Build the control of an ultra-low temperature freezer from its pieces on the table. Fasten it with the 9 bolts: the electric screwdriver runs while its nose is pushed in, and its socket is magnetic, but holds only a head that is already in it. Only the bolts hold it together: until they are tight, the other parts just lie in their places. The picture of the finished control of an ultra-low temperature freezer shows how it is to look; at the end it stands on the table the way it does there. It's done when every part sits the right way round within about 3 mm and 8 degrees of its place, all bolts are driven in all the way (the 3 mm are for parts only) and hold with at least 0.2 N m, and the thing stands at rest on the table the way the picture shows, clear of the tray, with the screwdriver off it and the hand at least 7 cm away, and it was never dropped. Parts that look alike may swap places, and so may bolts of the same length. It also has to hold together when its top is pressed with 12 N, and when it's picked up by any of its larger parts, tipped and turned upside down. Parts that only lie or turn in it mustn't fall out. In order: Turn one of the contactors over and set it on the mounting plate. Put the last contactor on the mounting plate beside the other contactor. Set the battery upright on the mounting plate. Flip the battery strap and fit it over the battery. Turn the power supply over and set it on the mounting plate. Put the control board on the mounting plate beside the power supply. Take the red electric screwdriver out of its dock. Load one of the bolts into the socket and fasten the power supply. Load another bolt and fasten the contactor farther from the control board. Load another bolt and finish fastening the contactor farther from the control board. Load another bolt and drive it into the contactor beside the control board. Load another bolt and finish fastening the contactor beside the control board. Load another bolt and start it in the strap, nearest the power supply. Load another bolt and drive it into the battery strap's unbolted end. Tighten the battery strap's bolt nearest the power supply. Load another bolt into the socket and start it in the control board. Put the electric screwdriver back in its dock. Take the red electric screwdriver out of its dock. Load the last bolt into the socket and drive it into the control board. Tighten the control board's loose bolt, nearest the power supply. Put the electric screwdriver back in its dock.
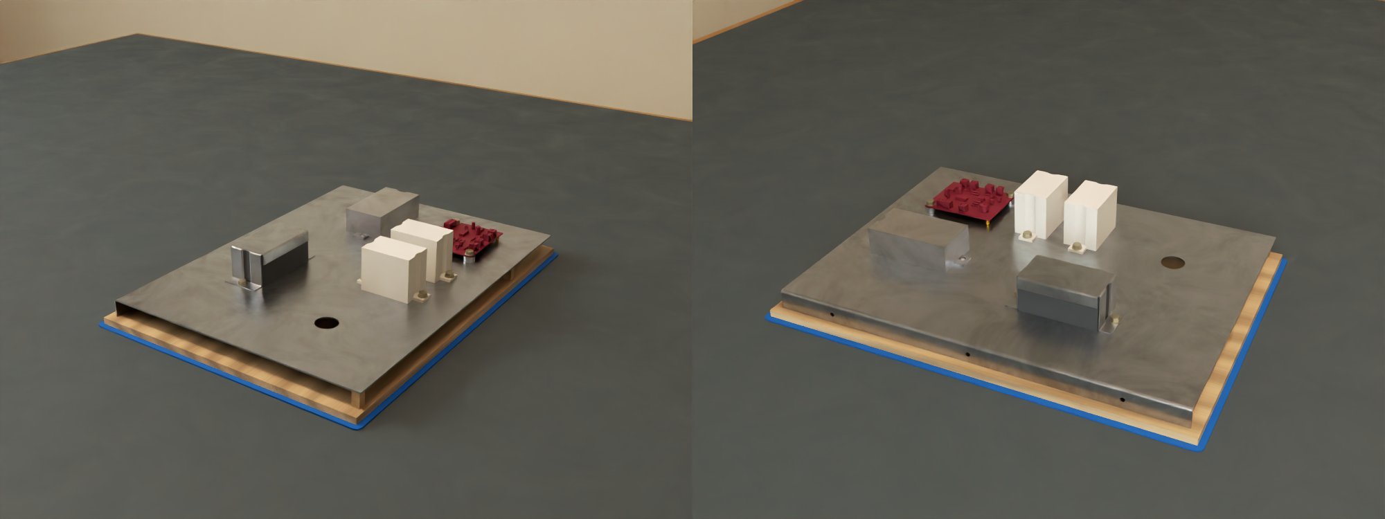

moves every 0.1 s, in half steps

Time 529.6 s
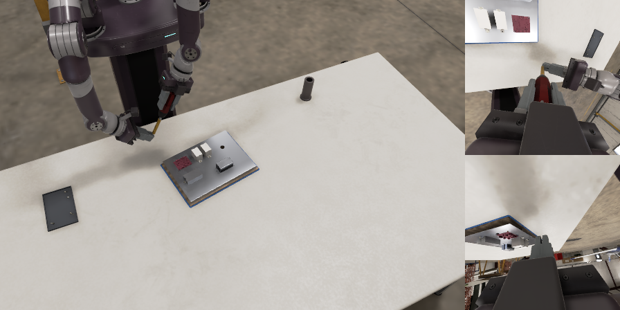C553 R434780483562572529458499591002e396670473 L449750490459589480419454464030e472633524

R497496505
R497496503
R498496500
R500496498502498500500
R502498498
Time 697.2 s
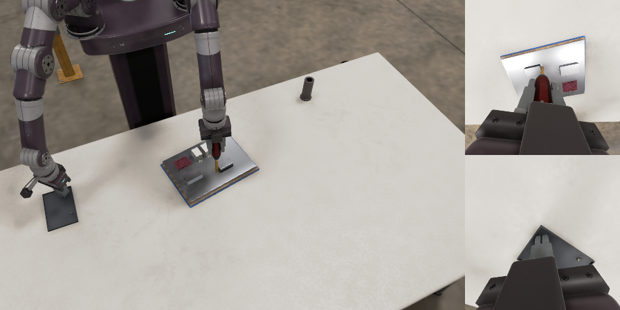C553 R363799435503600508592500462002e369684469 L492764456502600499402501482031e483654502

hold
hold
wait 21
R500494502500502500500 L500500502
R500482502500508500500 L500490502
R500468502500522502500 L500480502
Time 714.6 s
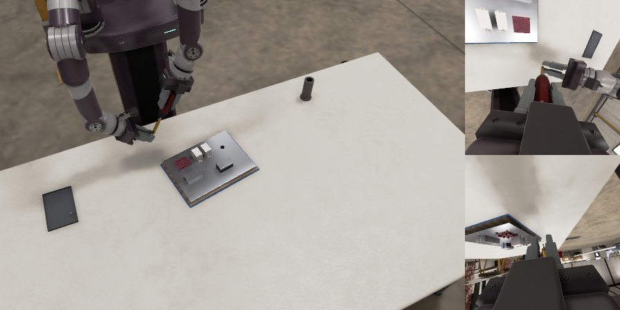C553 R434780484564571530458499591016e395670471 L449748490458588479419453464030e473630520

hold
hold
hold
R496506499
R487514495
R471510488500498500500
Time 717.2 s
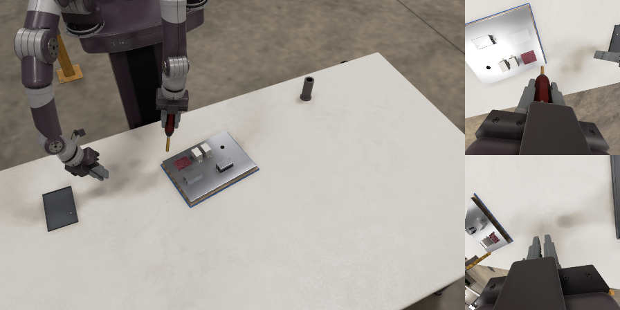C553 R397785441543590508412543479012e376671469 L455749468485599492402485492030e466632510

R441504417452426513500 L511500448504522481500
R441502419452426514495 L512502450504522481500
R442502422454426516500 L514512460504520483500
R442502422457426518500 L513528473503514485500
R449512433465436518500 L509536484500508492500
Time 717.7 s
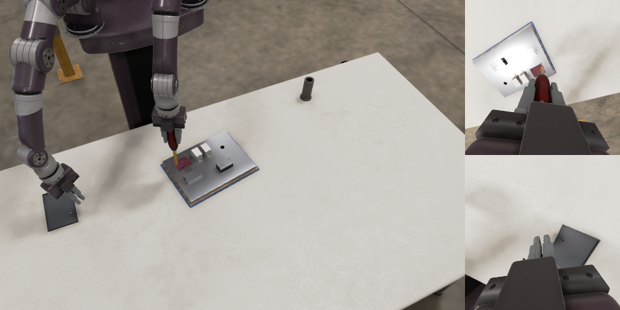C553 R381786419529596495448511416007e372677467 L458754456500600498400500508030e463642504

R463524451475452516500 L505538497
R480532472486472509500 L503526503500502500500
R492536491
R498526502497498503500 L501498504
R501510504
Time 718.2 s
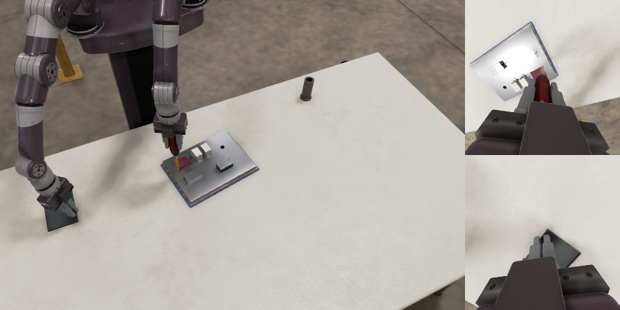C553 R377794414524597491464501407007e371688466 L458759456501600498400501509030e463647502

R503500503
hold
hold
hold
hold
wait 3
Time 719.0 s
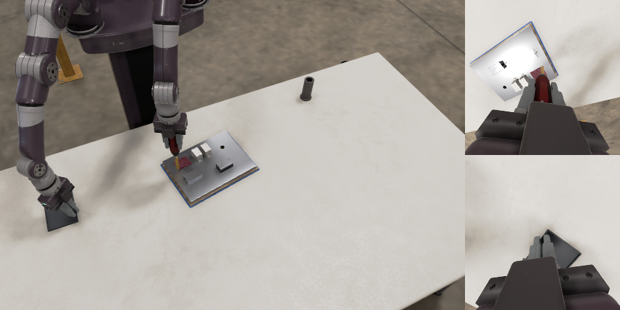C553 R377794414524597491463500407007e371688467 L458759456500600498400501509030e463647502

hold
hold
hold
hold
hold
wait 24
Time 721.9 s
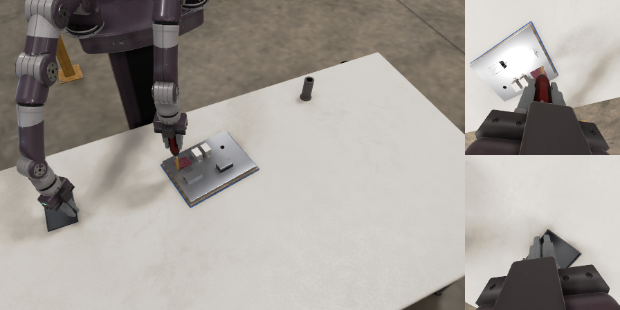C553 R377794414524597491463500407007e371688467 L458759456500600498400501509030e463647502

hold
hold
hold
hold
hold
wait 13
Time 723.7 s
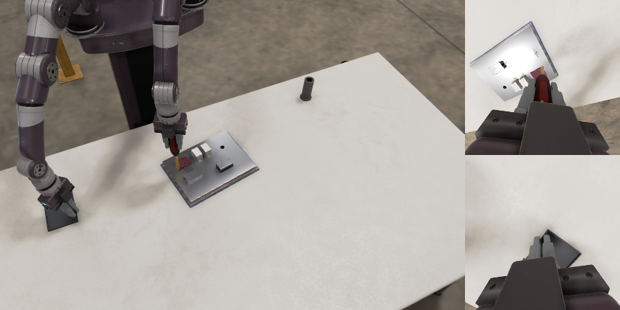C553 R377794414524597491463500407007e371688467 L458759456500600498400501509030e463647502

hold
hold
hold
hold
hold
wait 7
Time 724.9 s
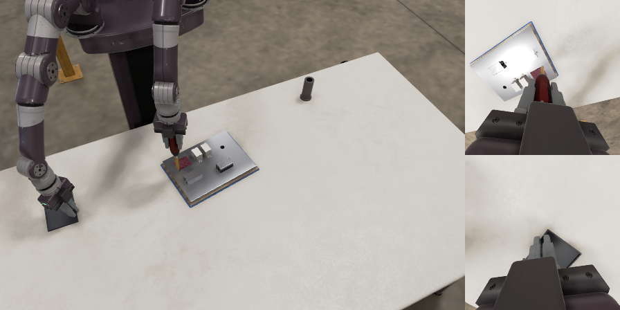C553 R377794414524597491463500407007e371688467 L458759456500600498400501509030e463647502

L501498504
L501500506
L502500508500500498500
L504500507
L501500506
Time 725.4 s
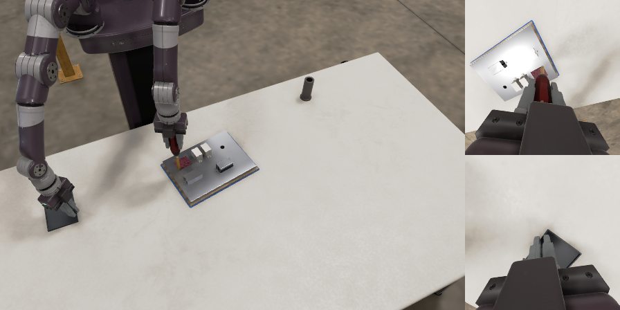C553 R377794414524597491463500407007e371688467 L459759457501600498400501509030e462647502

hold
L499498504
hold
L500498502
hold
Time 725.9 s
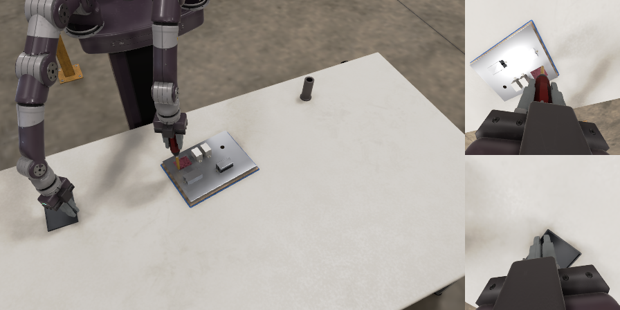C553 R377794414524597491463500407007e371688467 L459760457501600498400502510030e462648502

L502498502
L504498501
L505498503
L501498506
hold
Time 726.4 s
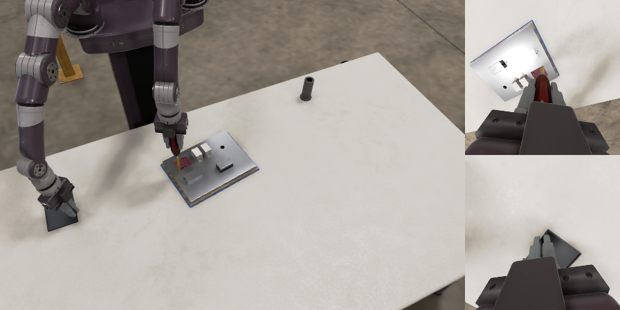C553 R377794414524597491463500407007e371688467 L459760457501600498400501509030e463647502

L499500504
L500500502
L500502502
L500502502
hold
L500502502
hold
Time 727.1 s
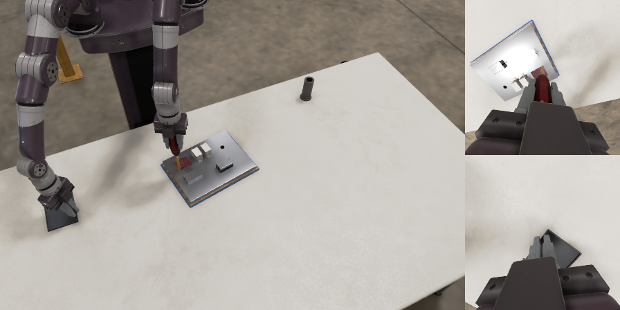C553 R377794414524597491463500407007e371688467 L459760457502600498400502510030e462648502

hold
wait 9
L501498504
L501496504
hold
hold
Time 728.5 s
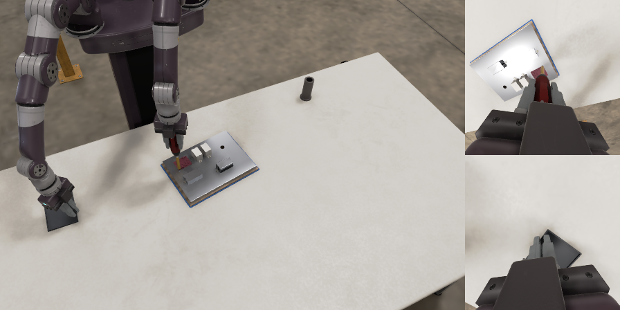C553 R377795414524597491463500407007e371688467 L459760457501600498400501509030e462648502

L498496502
hold
hold
hold
L502496502
L504496501
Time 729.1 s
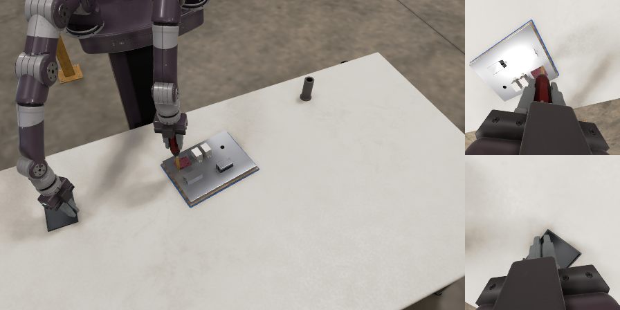C553 R377794414524597491463500407007e371688467 L459760457501600498400501509030e462648502

L505498503
L503498505
L499496506
hold
L498498502
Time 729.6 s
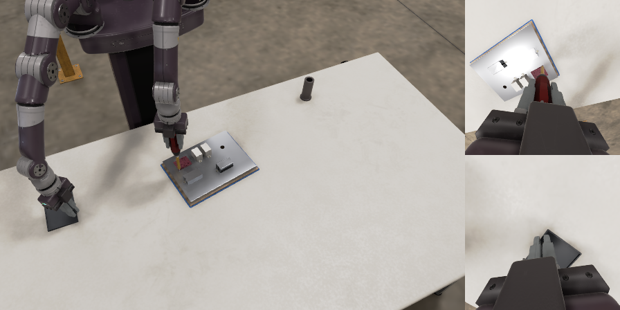C553 R377794414524597491463500407007e371688467 L459760457501600498400501509030e462648502

hold
L500500500
hold
hold
hold
hold
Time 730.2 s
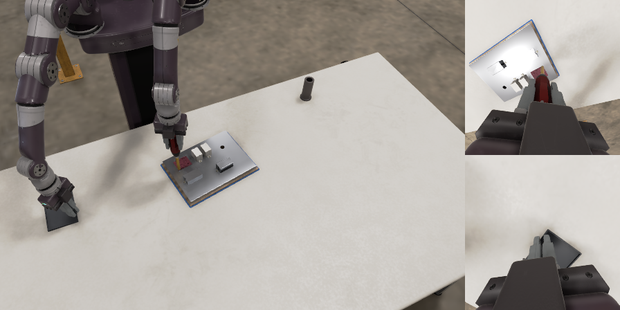C553 R377794414524597491463500407007e371688467 L459760457501600498400502509030e462648502

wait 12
L501498504
hold
L501500504
L500500502
L500500502
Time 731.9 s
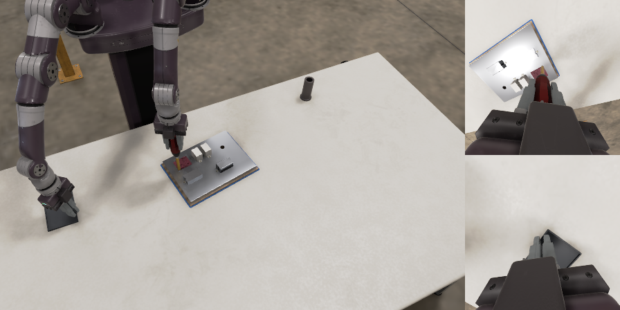C553 R377794414524597491463500407007e371688467 L459761457502600498400502509030e462649502

L500502502
hold
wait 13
L500504502
L500506502
L500506502
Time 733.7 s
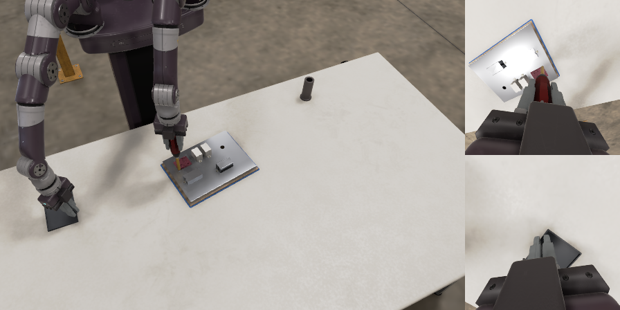C553 R377794414524597491463500407007e371688467 L459761457502600499400502509030e462649501

hold
hold
hold
L500506502
hold
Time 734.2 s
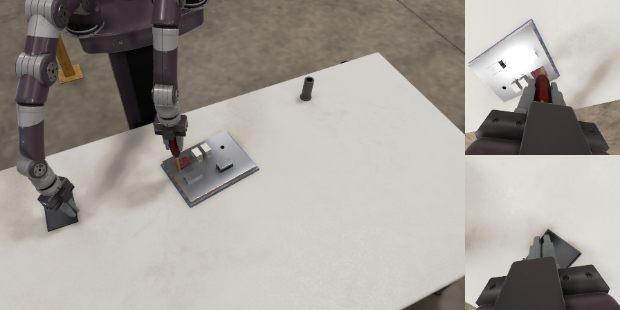C553 R377794414524597491463500407007e371688467 L459762457502600499400502509030e462650501

hold
hold
hold
hold
hold
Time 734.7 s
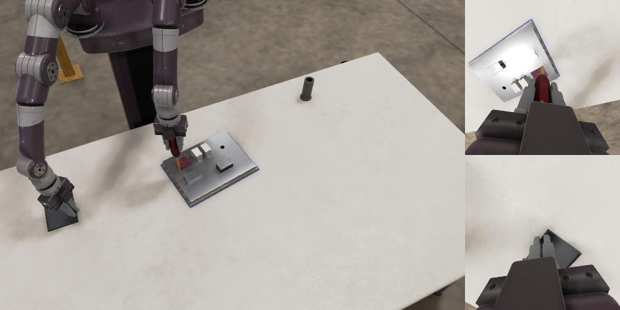C553 R377794414524597491463500407007e371688467 L459762457502600499400502509030e462650501

hold
hold
L500500502
L500496502
hold
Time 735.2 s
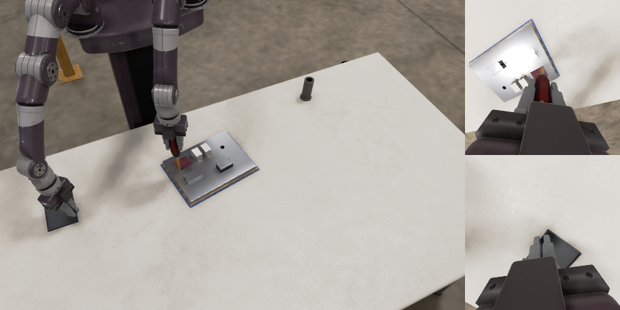C553 R377794414524597491463500407007e371688467 L459761457502600499400502509030e462649501

hold
hold
hold
hold
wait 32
L500492502
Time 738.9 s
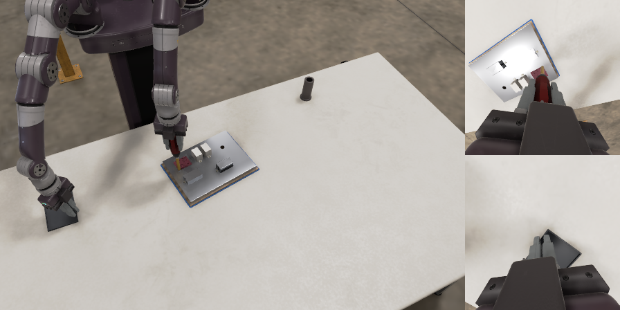C553 R377794414524597491463500407007e371688467 L459761457502600499400502509030e462649501

L498478500
L498456500
L503438505500496502500
L524440524500486502500
L553460546500472500500
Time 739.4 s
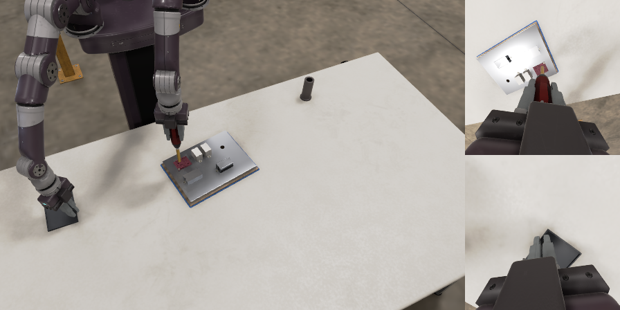C553 R377795414524597491463500407007e371688467 L462750459501600498400501502030e464640505

L577478563500460500500
L585482572502454500500
L587484573502454500500
L587484571502454500500
L587486571502454500500
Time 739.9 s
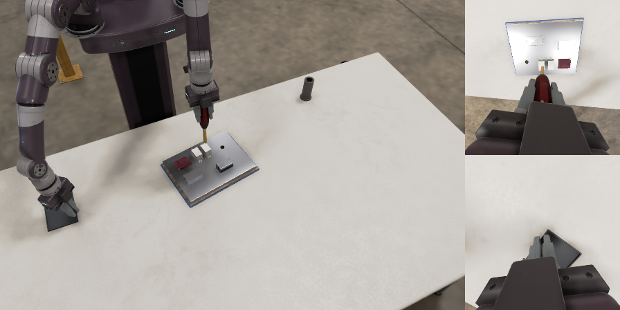C553 R377794414524597491463500407007e371688467 L485746477501600498408500461030e478629513

L587486573502454500500
L587484573502454500500
L587482571500452498500
L587482573500452498500
L587484573502454500500
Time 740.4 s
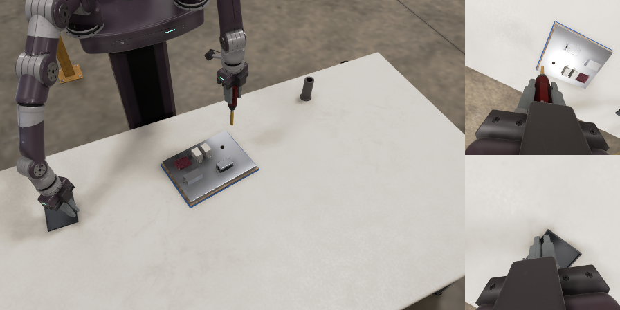C553 R377794414524597491463500407007e371688467 L508742496501600498433500426030e493622523

L587484573502454500500
L587484573502454498500
L586484574502456498500
L586486574500458500500
L587488573500462500500
